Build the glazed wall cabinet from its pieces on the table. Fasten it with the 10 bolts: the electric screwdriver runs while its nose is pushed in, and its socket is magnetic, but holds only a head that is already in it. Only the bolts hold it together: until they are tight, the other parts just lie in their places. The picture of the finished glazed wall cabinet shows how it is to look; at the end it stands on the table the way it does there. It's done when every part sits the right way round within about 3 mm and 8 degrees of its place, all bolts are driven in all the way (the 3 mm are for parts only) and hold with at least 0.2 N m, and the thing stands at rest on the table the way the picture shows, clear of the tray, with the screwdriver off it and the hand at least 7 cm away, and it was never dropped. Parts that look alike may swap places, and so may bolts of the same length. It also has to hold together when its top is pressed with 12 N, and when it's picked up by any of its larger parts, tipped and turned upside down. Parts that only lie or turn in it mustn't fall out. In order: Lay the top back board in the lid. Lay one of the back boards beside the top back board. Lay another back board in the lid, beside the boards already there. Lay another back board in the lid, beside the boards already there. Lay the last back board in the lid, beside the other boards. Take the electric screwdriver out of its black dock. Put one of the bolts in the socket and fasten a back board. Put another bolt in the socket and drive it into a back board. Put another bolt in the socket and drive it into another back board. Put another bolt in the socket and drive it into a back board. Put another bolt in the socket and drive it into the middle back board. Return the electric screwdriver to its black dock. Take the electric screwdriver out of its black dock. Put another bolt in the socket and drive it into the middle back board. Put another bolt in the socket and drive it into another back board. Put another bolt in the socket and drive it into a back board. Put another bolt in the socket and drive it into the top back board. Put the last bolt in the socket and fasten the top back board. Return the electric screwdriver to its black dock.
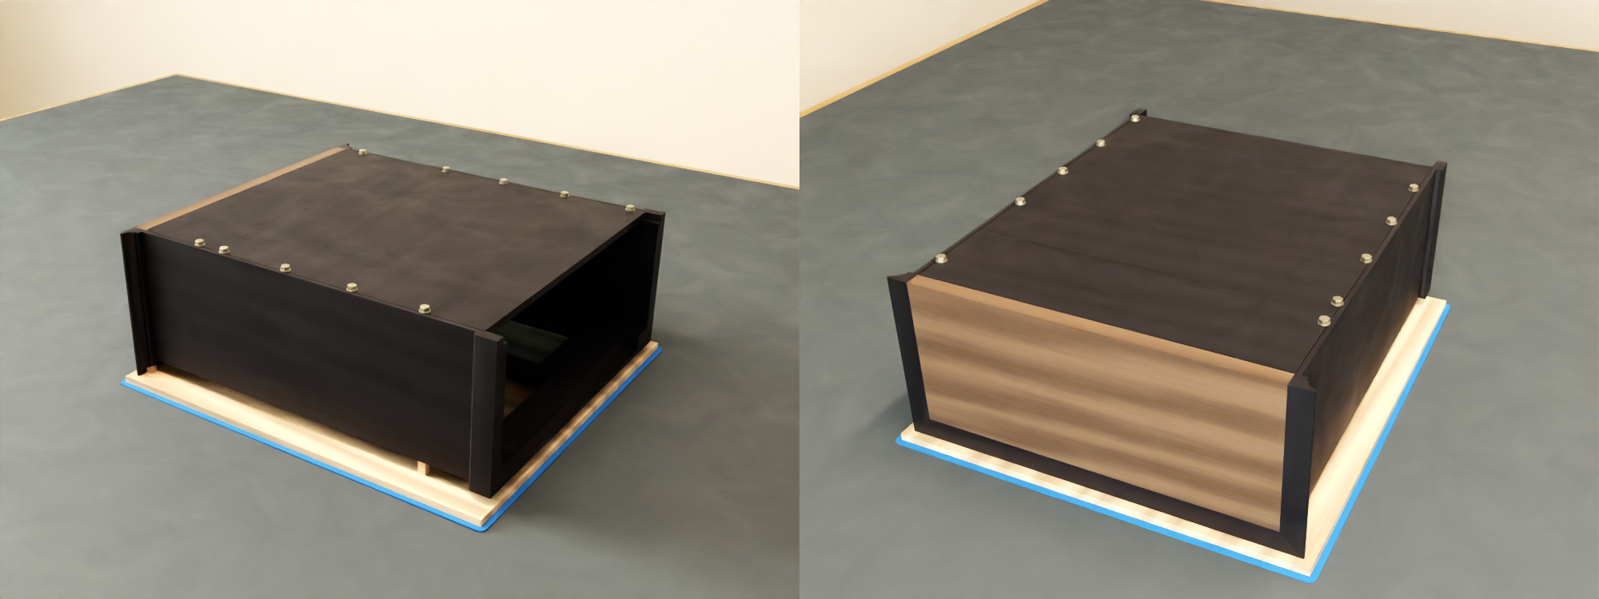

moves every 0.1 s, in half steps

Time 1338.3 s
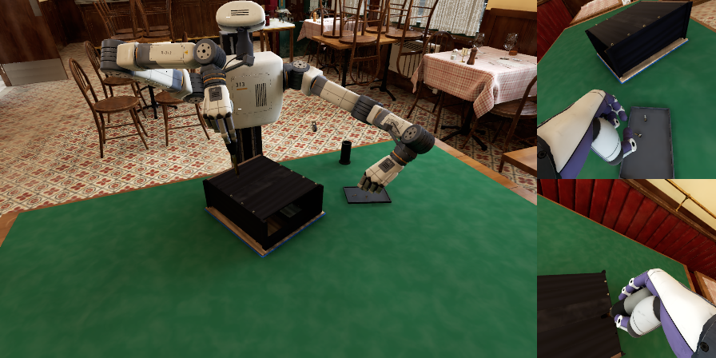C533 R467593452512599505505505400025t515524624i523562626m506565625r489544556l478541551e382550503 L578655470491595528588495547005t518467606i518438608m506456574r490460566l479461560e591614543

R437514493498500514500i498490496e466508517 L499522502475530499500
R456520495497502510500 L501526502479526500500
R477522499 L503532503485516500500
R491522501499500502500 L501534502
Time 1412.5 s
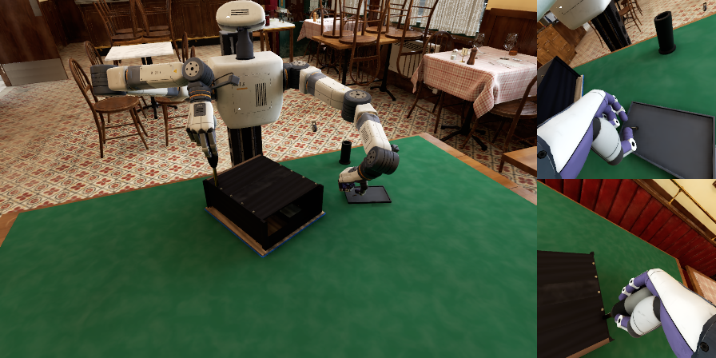C533 R455606456507600502502502400024t515524624i523561625m505565625r489544556l478541551e370566502 L567663475512599511568500427004t517467606i518439608m507457574r491460566l479461560e575604527

R500510500
hold
hold
R499510498m500483492
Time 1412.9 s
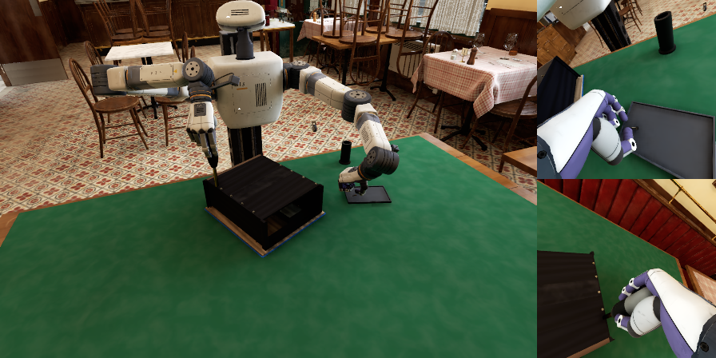C533 R455606456507600502502502400024t515524624i523561625m505565625r489544556l478541551e370566502 L567663475512599511568500427004t517467606i518439608m507457574r491460566l479461560e575604527

hold
R498510499501502502500t501530489
R498510499i499491497
R499500498500500500500t508531490i499493498
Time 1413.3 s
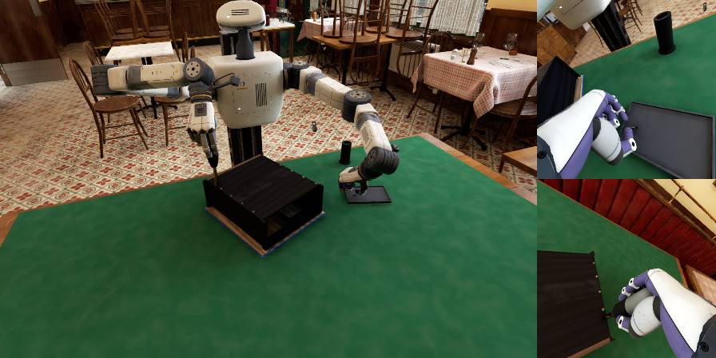C533 R455606456507600502501502400025t512524623i524560625m506566625r489544556l478541551e371566502 L567663475511599511568500427004t517467606i518439608m507457574r491460566l479461560e575604527

hold
Ri498491497m500483493
hold
hold
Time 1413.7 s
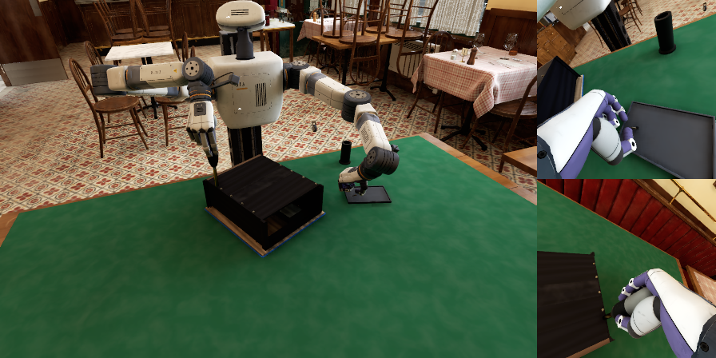C533 R455605456507600502502502400025t514524624i524560625m507566625r489544556l478541551e370566502 L567663475512599511568500427004t517467606i518439608m507457574r491460566l479461560e575604527

hold
hold
Rt504531490
hold
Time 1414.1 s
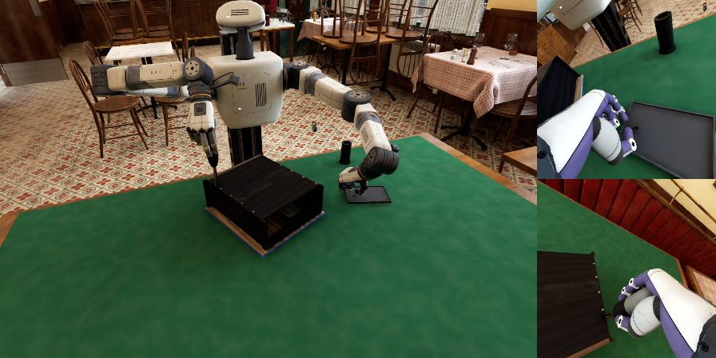C533 R455605456507600502502502400025t514524624i524560625m507566625r489544556l478541551e371566502 L567663475512599511568500427004t517467606i518439608m507457574r491460566l479461560e575604527

Rt505531489
hold
hold
hold
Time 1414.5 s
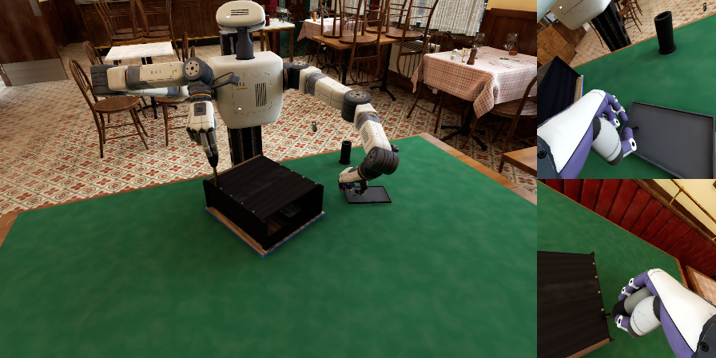C533 R455605456507600502502502400025t514524624i524561625m507566625r489544556l478541551e371566502 L567663475512599511568500427004t517467606i518439608m507457574r491460566l479461560e575604527

hold
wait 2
Rt504524493i499494498m499487495
Rt503519495i499496499m499489496
R501502498501500502500t503515497i499498499m499491497
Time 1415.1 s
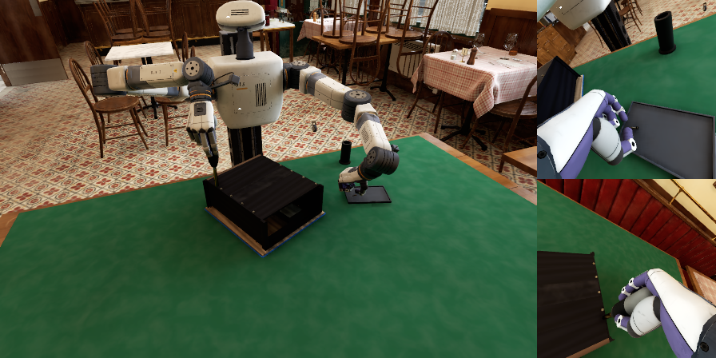C533 R455605456507600502502502400025t515524624i524561625m507566625r489544556l478541551e371566502 L567663475512599511568500427004t517467606i518439608m507457574r491460566l479461560e575604527

R501504498503500505500t502512497m499492497
R501504498504500507500t501510498i499498499m500493498
R501504498506500508500t500508498i500498499m500494498
R500504500506500508500t499507499i500498500r500499500
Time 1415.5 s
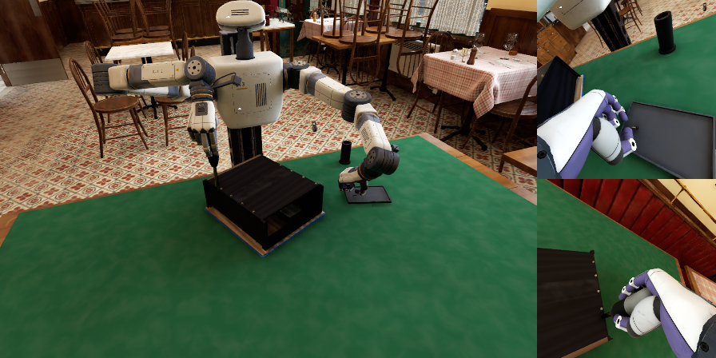C533 R455605456503600504502504400026t517523624i524562625m506566625r489544556l478541551e373565501 L567663475512599511568500427004t517467606i518439608m507457574r491460566l479461560e575604527

Rt499506499i500499500m500495498r500499501l500500501
R500506500t499503500m500497499
Rt500501500i500500499m500499500r500501500l500500499
Rt500498500i500502500m500502500r500501499l500500499
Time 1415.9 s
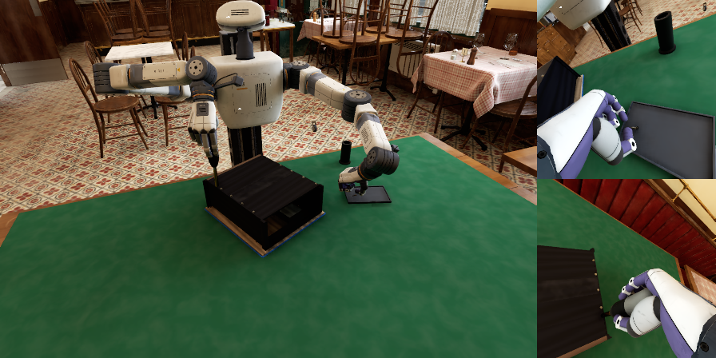C533 R455605455501600505502505400028t516522624i524563625m506566625r489543556l478541551e373564501 L567663475512599511568500427004t517467606i518439608m507457574r491460566l479461560e575604527

R499504502t500496500i500504500m500504500
Rt500496500i499504500m500504500
R500502500
Rt500498500
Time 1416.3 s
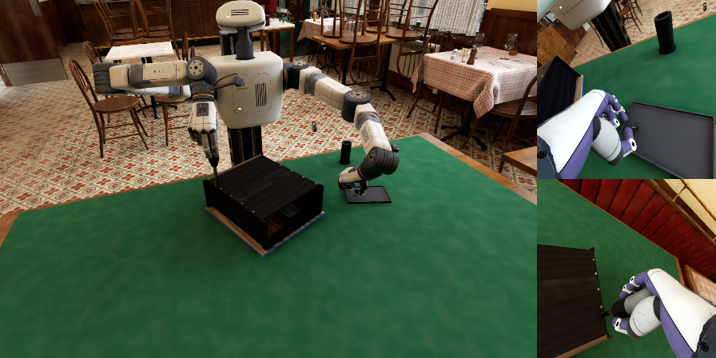C533 R455606456501600506502506400035t517519624i524567625m506570625r489543556l477541550e374564501 L567663475512599511568500427004t517467606i518439608m507457574r491460566l479461560e575604527

hold
R498502499
Rt500499499
R496502499498500501500
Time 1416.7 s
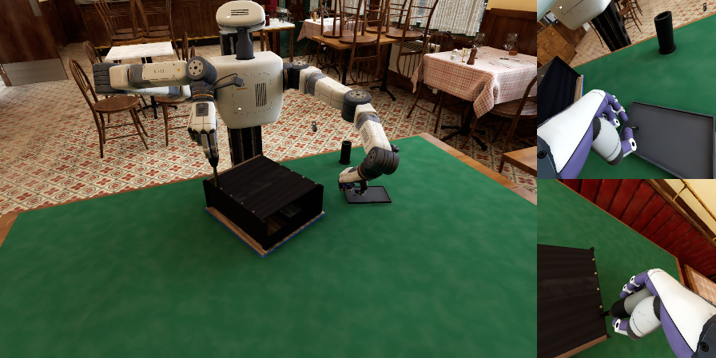C533 R455606456501600506502506400038t516517624i523567625m506571625r489543556l477541550e373564501 L567663475512599511568500427004t517467606i518439608m507457574r491460566l479461560e575604527

R495502496
hold
hold
Rt500501500
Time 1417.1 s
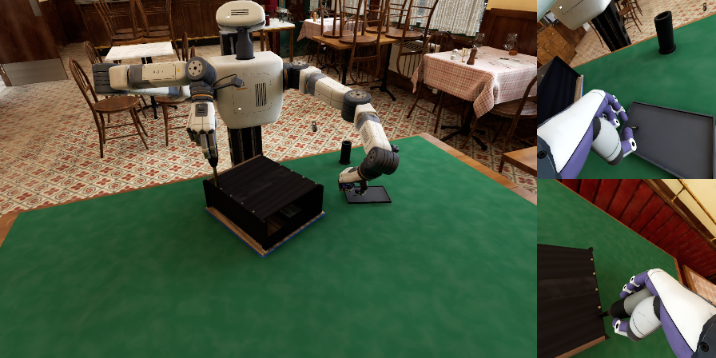C533 R454606455500600505502505400038t516516623i523567625m506571625r489543556l477541550e373565501 L567663475512599511568500427004t517467606i518439608m507457574r491460566l479461560e575604527

hold
Rt500501501
hold
hold
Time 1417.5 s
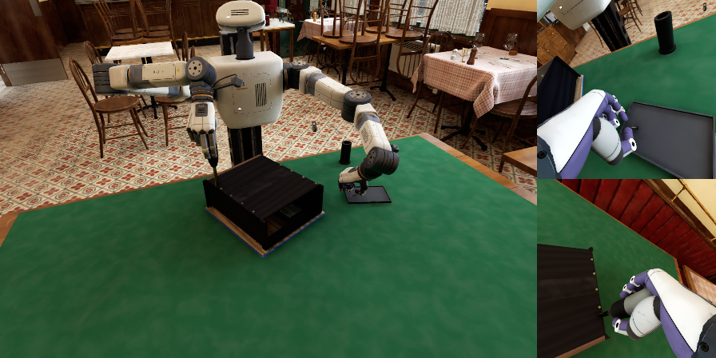C533 R454606455500600505502505400037t516517624i523567625m506571625r489543556l477541550e373565501 L567663475512599511568500427004t517467606i518439608m507457574r491460566l479461560e575604527

hold
Rt501501500
Re521638446
hold
R493504496502504501500t500501500
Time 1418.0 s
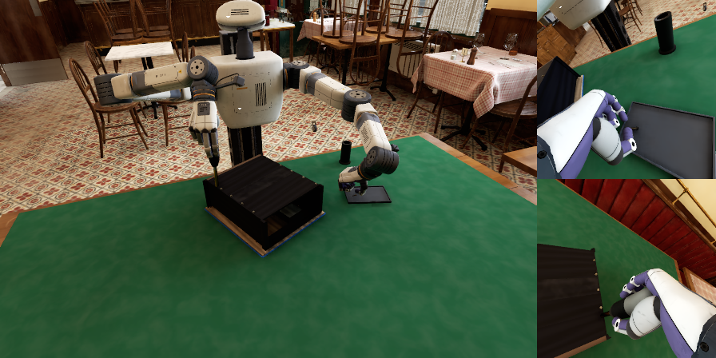C533 R455605456499600504504504400037t517518624i523567625m506571625r489543556l477541550e375576496 L567662475512599511568500427004t517467606i518439608m507457574r491460566l479461560e575604527

Rt498501500i500497500m500496500r500497508l501498506
Ri500496500m500495500r501497511l502498509
R501500504t498500500m500495500
Ri500501500m500495500
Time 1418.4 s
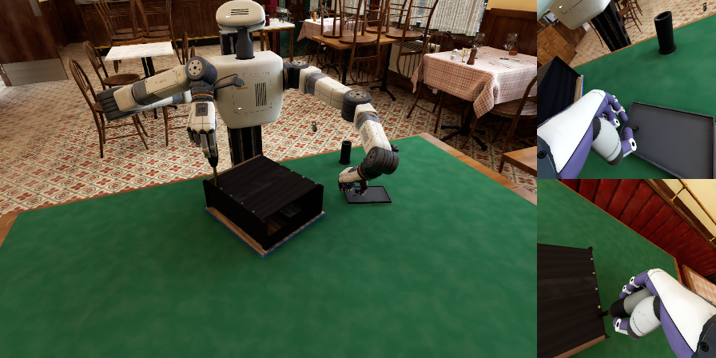C533 R454605455499600505502505400033t515518624i523565625m506567625r490540565l479539558e376582494 L567663475512599511568500427004t517467606i518439608m507457574r491460566l479461560e575604527

Rt500503500i500499500m500499500l500500501
Rt501512499i499494499m500495498r500500498l500500499
R500500500t501521496i499490497m499491496r500500497l500500497
Rt501523494i499488496m499488495
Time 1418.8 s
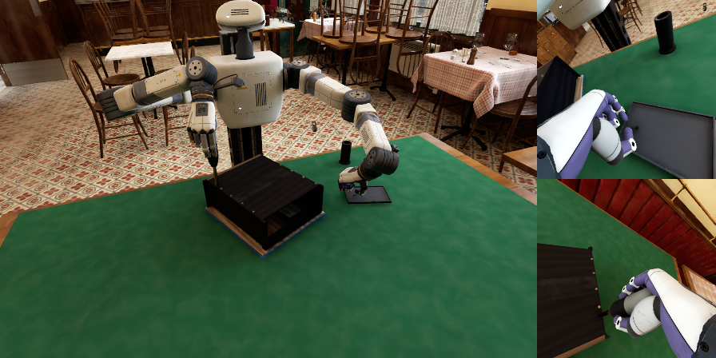C533 R454606455499600505502505400028t516522624i523564625m506566625r490540565l479539558e376582494 L567663475512599511568500427004t517467606i518439608m507457574r491460566l479461560e575604527

Rr500500497l501500497
Rt501523494i498487496m500487495r500500497
Rl501501498
Rr500500497l500500498
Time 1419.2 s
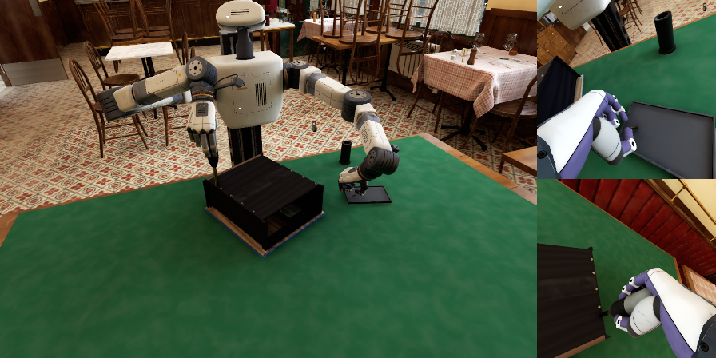C533 R454606455499600505502505400027t516523624i524563625m506565625r491540561l480540555e376582494 L567663475512599511568500427004t517467606i518439608m507457574r491460566l479461560e575604527

Rl500500498
Rr499500497l500500498
Rr499501497l500501498
hold
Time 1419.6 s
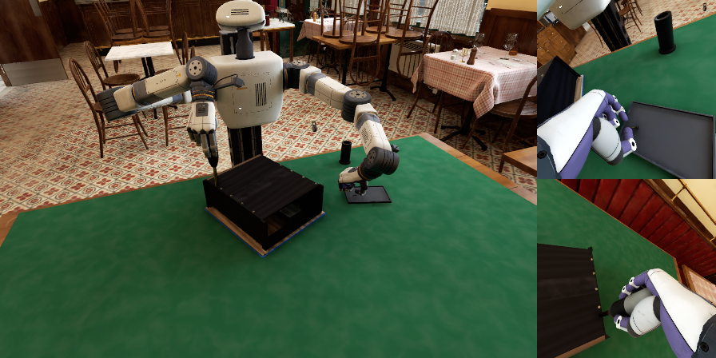C533 R454606455499600505502505400027t516523624i524563625m506565625r490541558l479540552e376582494 L567663475512599511568500427004t517467606i518439608m507457574r491460566l479461560e575604527

Rr500501498l500501499
Rr500501499
R498498499l500501499
R498494499r500501499
R498490499r500501499
R500486500r500501499
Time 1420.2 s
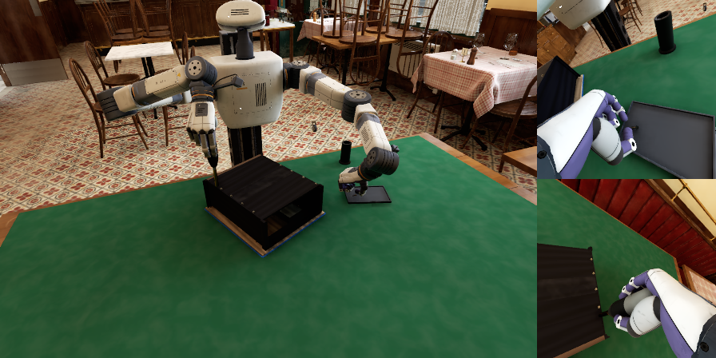C533 R454605455499600505502505400027t516523624i524563625m507565625r490542556l478542551e376582494 L567663475512599511568500427004t517467606i518439608m507457574r491460566l479461560e575604527

R500480500
R501476502
R502474501
R500474500
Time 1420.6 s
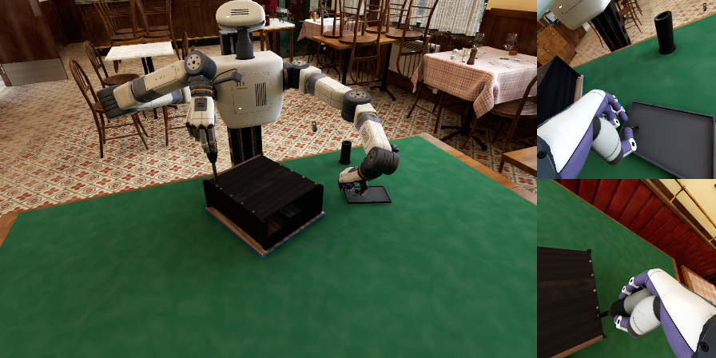C533 R454601455499600505502505400027t516523624i524563625m506565625r490543556l478542551e377580494 L567663475512599511568500427004t517467606i518439608m507457574r491460566l479461560e575604527

hold
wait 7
R500496500
hold
hold
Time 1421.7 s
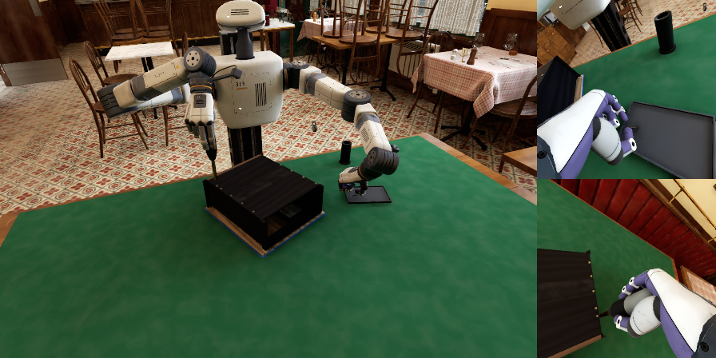C533 R454599455499600505502505400027t516523624i524563625m506565625r490543556l478542551e377579494 L567663475512599511568500427004t517467606i518439608m507457574r491460566l479461560e575604527

hold
hold
hold
hold
hold
hold
hold
hold
hold
hold
hold
hold
hold
hold
hold
hold
hold
hold
hold
hold
hold
hold
hold
Rt502524493
hold
hold
hold
hold
hold
hold
hold
hold
hold
hold
hold
hold
hold
hold
hold
hold
hold
hold
hold
hold
hold
hold
hold
hold
Rt501524493
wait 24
L502502501
L502506501500502500500
L503510503500504500500
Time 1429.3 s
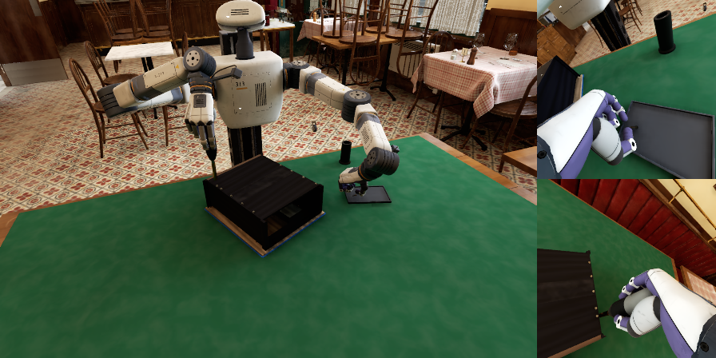C533 R454599455499600505502505400027t516523624i524563625m506565625r490543556l478542551e377579494 L568663475512599511568500427004t518467606i518439608m507457574r491460566l479461560e575604527

L503510505500506500500
L505510506500506500500
L503510505
L501512502500502500500
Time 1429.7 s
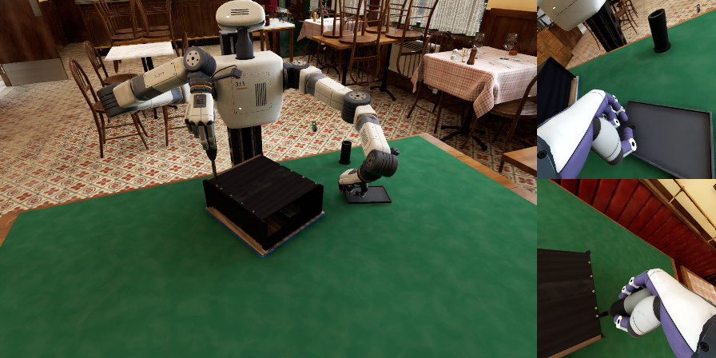C533 R454599455499600505502505400027t516523624i524563625m506565625r490543556l478542551e377579494 L568665475512599511565500424004t517467606i518439608m507457574r491460566l479461560e575605527

L499512502
L499512502
L499510502
L500508500
